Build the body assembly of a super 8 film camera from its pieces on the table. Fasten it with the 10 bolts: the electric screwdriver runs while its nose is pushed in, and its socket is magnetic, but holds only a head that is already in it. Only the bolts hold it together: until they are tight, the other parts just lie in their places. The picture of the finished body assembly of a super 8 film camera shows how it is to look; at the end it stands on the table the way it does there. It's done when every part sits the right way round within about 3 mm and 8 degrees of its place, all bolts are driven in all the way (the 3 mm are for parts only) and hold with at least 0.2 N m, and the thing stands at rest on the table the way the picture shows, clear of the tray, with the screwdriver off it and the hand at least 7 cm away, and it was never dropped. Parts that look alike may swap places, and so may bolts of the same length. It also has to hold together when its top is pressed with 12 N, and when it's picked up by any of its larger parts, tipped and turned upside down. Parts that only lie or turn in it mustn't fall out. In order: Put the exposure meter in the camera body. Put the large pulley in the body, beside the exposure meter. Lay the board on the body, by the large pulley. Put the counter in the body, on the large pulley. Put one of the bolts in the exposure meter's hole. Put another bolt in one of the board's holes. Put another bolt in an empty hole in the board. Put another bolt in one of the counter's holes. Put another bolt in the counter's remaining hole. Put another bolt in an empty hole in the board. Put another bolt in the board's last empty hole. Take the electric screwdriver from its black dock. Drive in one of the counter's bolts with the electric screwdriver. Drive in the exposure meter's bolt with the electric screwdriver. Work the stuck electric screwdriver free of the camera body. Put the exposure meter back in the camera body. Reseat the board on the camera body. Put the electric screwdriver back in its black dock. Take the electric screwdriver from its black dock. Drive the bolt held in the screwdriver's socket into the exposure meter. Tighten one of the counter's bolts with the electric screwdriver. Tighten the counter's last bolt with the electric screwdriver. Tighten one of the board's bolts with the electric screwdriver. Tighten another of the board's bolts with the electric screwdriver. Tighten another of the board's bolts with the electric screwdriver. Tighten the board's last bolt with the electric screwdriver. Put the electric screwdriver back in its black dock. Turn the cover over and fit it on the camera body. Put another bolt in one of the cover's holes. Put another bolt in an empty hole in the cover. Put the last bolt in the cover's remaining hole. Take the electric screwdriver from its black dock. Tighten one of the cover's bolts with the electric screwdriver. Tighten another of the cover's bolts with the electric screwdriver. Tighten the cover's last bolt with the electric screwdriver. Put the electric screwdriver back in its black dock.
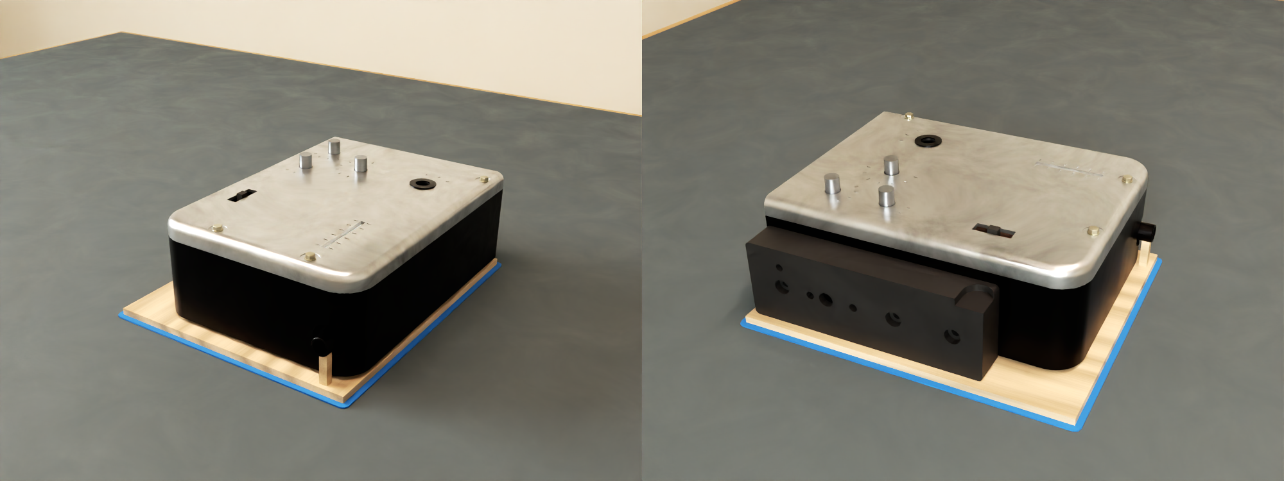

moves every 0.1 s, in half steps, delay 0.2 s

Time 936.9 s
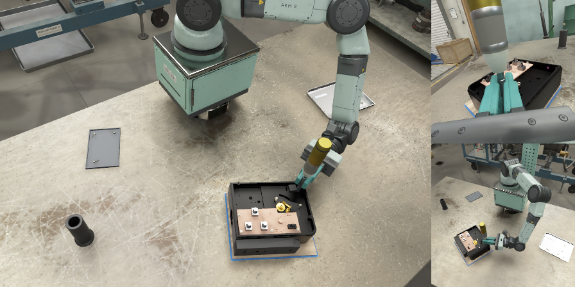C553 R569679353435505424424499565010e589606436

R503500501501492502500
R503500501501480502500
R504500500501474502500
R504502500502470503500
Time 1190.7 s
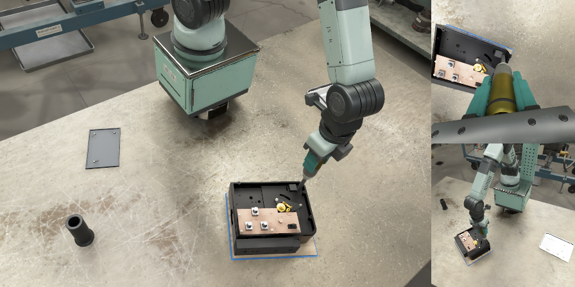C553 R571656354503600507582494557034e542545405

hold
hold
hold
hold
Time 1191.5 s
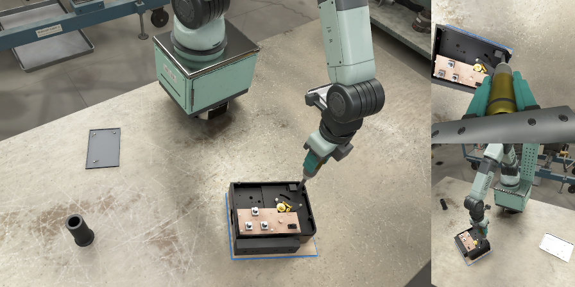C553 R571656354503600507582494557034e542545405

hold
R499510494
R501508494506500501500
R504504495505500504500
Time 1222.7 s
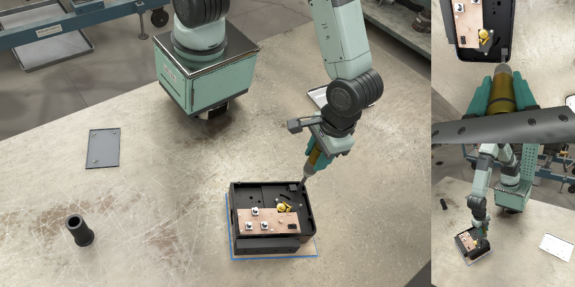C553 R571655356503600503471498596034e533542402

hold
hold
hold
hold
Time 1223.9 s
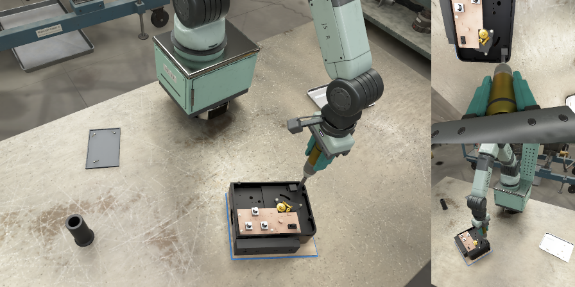C553 R571655356503600503471498596034e533542402

hold
hold
hold
hold
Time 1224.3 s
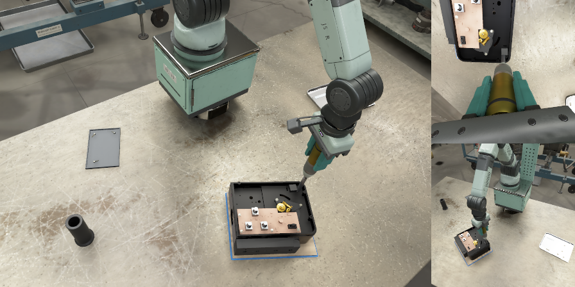C553 R571655356503600503471498596034e532542402

hold
hold
hold
hold
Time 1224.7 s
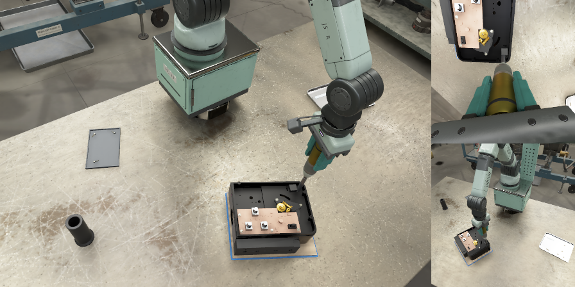C553 R571655356503600503471498596034e533542402

hold
hold
hold
hold
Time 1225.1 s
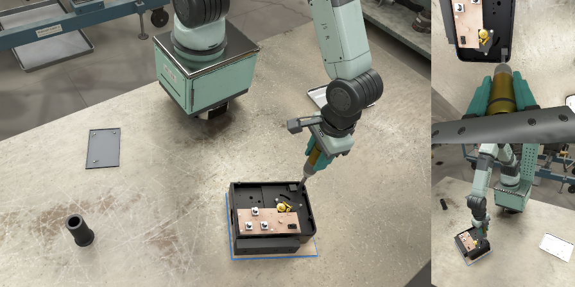C553 R571655356503600503471498596034e532542402

hold
hold
hold
hold
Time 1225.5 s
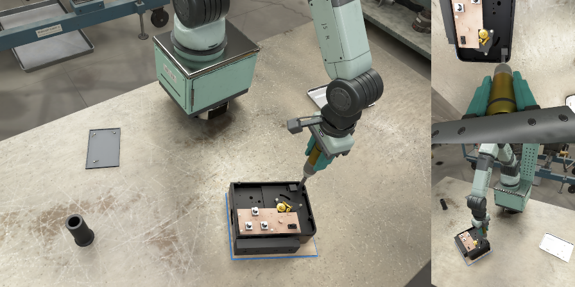C553 R571655356503600503471498596034e532542402

hold
hold
hold
hold
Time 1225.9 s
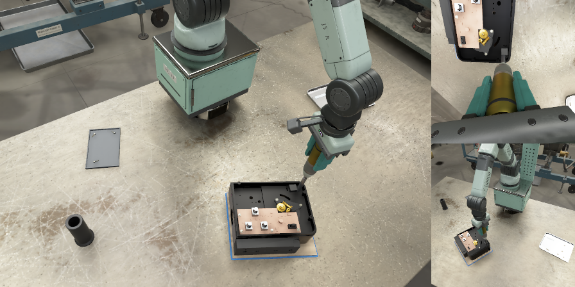C553 R571655356503600503471498596034e532542402

hold
hold
hold
hold
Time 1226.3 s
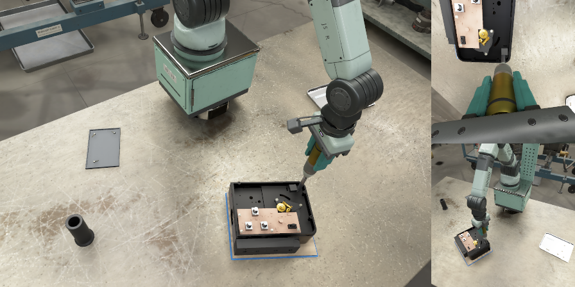C553 R571655356503600503471498596034e533542402

hold
hold
hold
hold
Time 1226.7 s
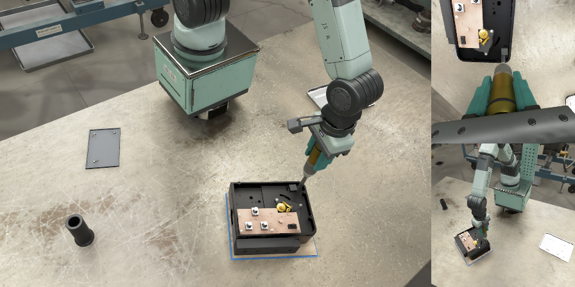C553 R571655356503600503471498596034e533542402

hold
hold
hold
hold
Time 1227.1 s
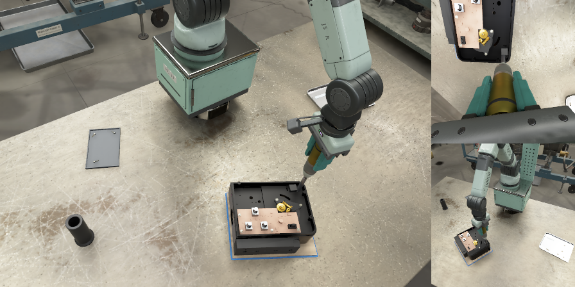C553 R571655356503600503471498596034e533542402

hold
hold
hold
hold
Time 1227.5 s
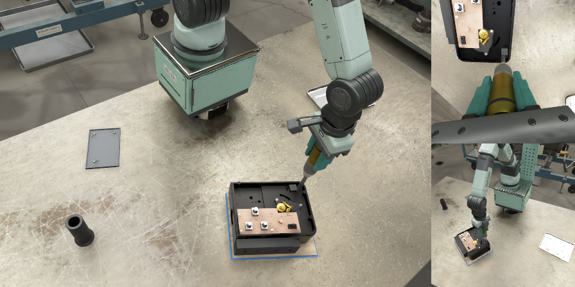C553 R571655356503600503471498596034e533542402

hold
hold
hold
hold
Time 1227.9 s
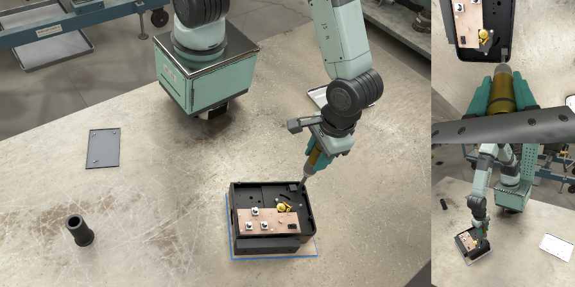C553 R571655356503600503471498596034e533542402

hold
hold
hold
hold
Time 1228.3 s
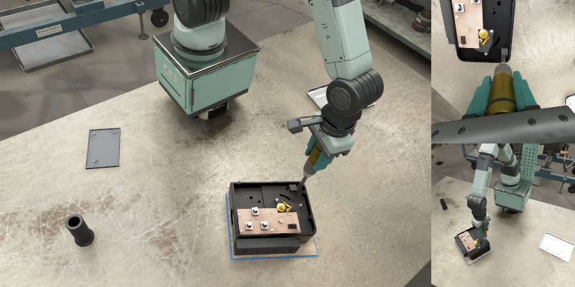C553 R571655356503600503471498596034e533542402

hold
hold
hold
hold
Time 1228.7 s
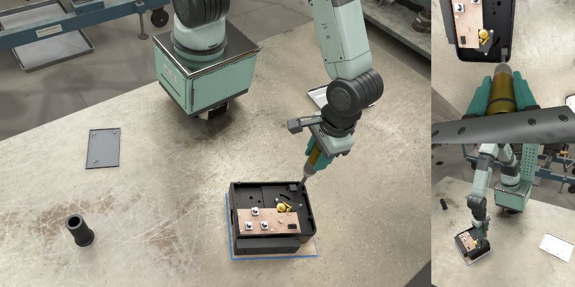C553 R571655356503600503471498596034e533542402

hold
hold
hold
hold
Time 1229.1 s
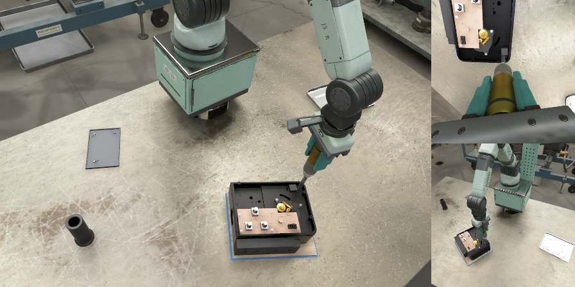C553 R571655356503600503471498596034e532542402

hold
hold
hold
hold
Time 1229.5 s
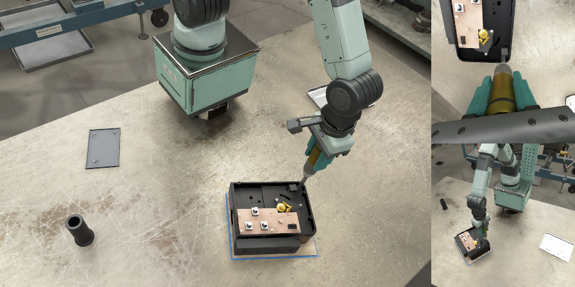C553 R571655356503600503471498596034e533542402

hold
hold
hold
hold
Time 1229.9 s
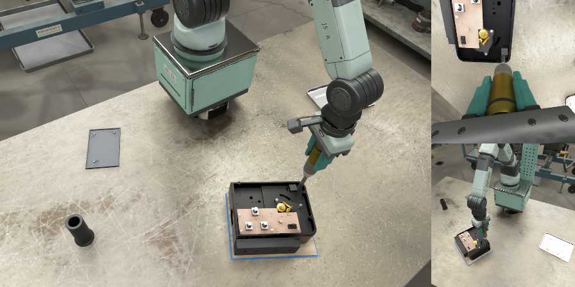C553 R571655356503600503471498596034e533542402

hold
hold
hold
hold
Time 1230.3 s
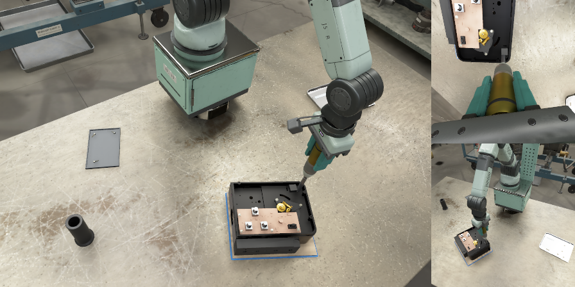C553 R571655356503600503471498596034e533542402

hold
R499498498
R499502498501500502500
R501504497
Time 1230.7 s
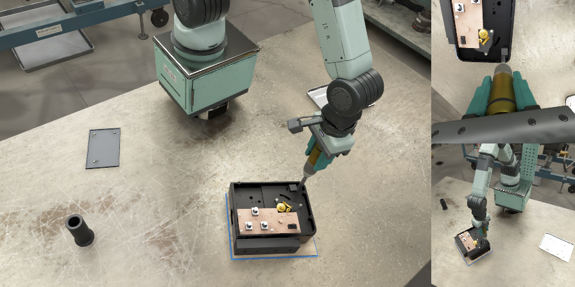C553 R571655356503600503471498596034e533542402

R501508497503500501500
R501510497504500502500
R501512497
R500514500502500503500
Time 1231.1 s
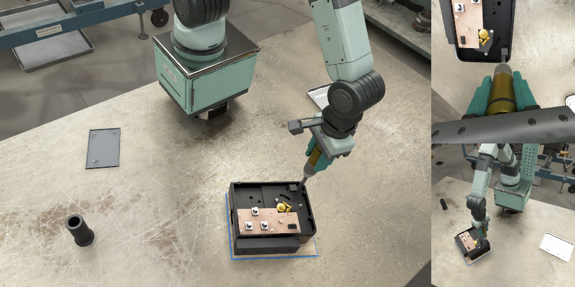C553 R571656355502600504471497596034e533543401

R499514498505504504500e515512493
R499516498505504504500
R499518498505502504500
R499520498505500504500
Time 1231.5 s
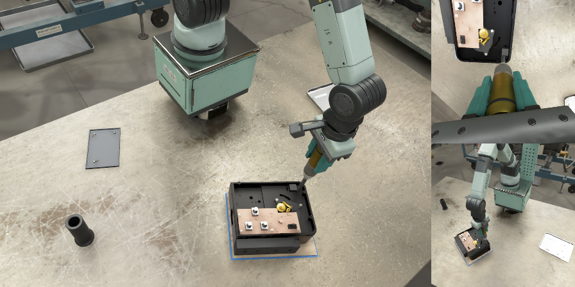C553 R571656355502600505470495595034e534544400

hold
hold
hold
hold
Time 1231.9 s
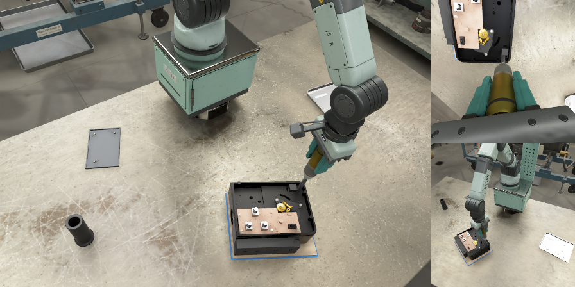C553 R572656354501600506471495596034e534544400

hold
hold
R499520498505500504500
hold
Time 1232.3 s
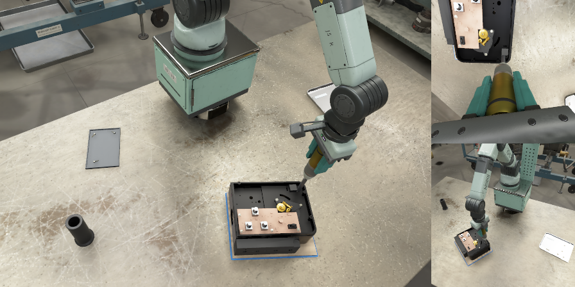C553 R572656354501600506471495596034e534544400

hold
R497520499
hold
hold
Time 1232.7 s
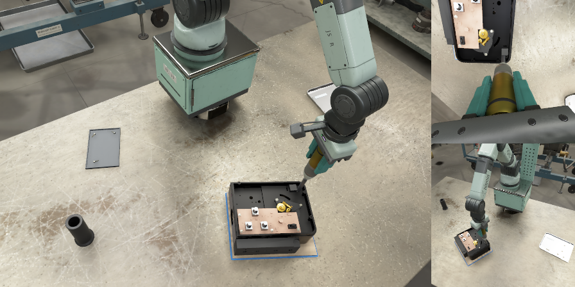C553 R572656354501600506471494596034e534544400

hold
hold
hold
hold
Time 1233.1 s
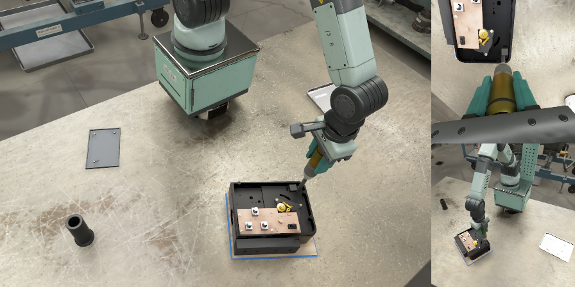C553 R572656354501600506471494596034e534544400

hold
hold
hold
hold
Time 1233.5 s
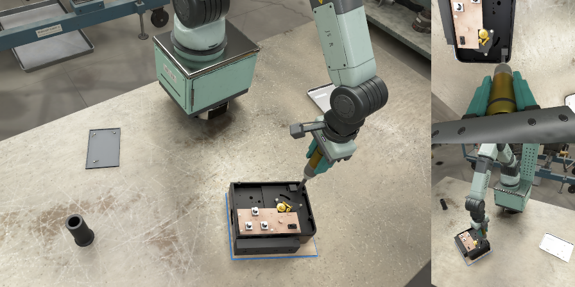C553 R572656354501600506471494596034e534544400

R499520498507500503500
R499520498508500505500
R499520498
R499520498509500504500
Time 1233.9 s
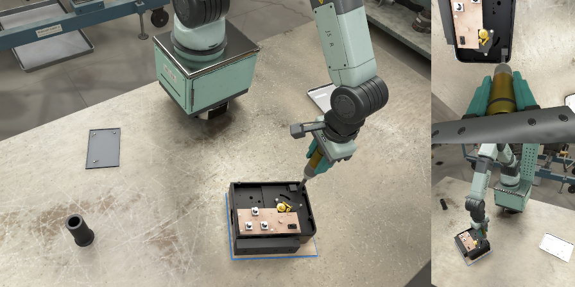C553 R572656354501600506471494596034e534544400

R498520497
R499520498510500505500
hold
hold
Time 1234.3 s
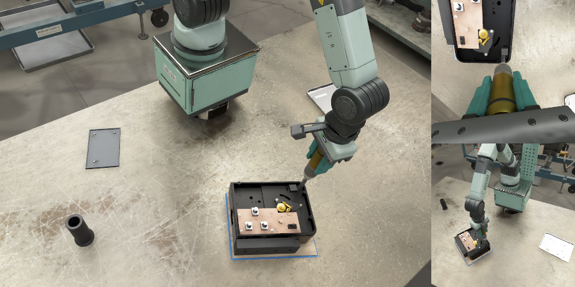C553 R572656354501600507471493595034e535545399

hold
hold
hold
hold
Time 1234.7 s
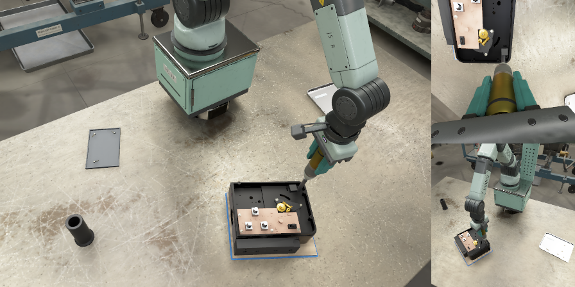C553 R572656354501600507471493596034e535545399

hold
hold
hold
hold
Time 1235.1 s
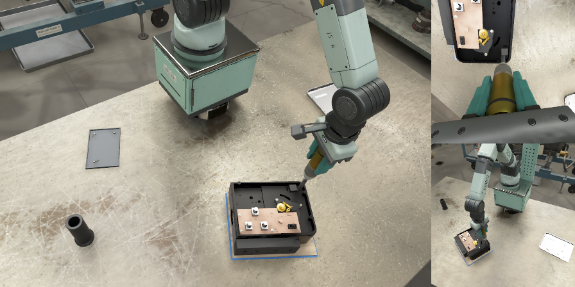C553 R572656354501600507471493596034e535545399

hold
hold
hold
hold
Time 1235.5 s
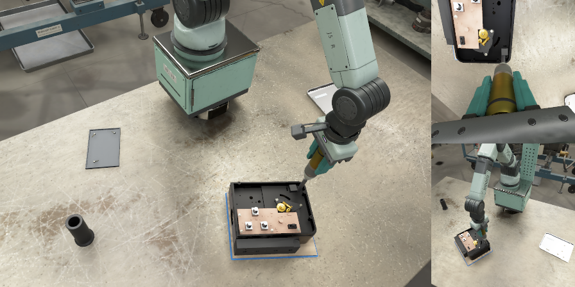C553 R572656354501600507471493596034e535545399

hold
hold
hold
hold
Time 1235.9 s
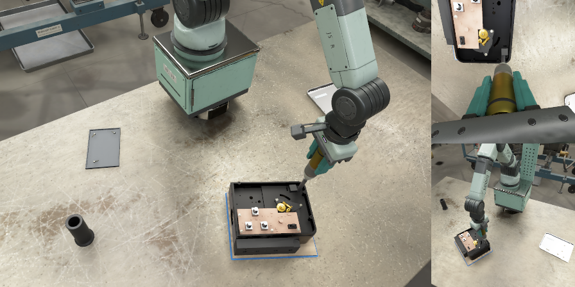C553 R572656354501600507471493596034e535545399

hold
hold
R499520498510500505500
R499520498512500504500
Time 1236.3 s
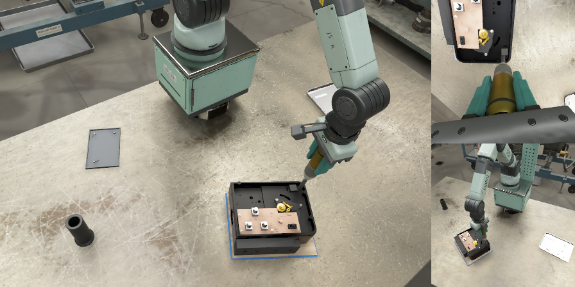C553 R572656354501600507471493596034e535545399

R499520498513500506500
hold
R496522498515500505500
hold
